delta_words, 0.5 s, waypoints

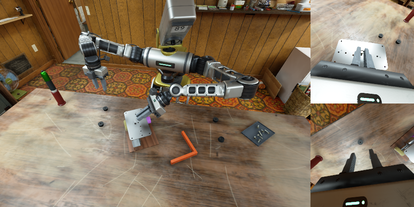R -298 462 630, 0 100 0, 94 0 -34, 41. L -77 501 449, -80 54 -26, -26 8 96, 10. Base. Camera 635, 0 68 73, 100 1 0

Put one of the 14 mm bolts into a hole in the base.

R right 0 L left 6 down 12 near 4 tipaway 0 close 10 B500500500
